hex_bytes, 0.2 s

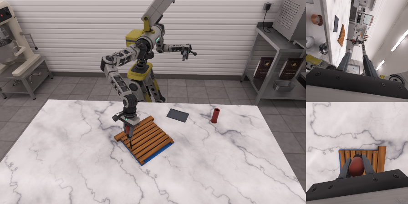R -149 805 672, -13 98 -16, -78 0 62, 32. L 259 749 1459, -32 -1 -95, 0 -100 1, 40. Base. Camera 987, -1 65 76, 100 1 0

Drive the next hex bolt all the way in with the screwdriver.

7F980480E800800800FFF800800800800800800A23800800800
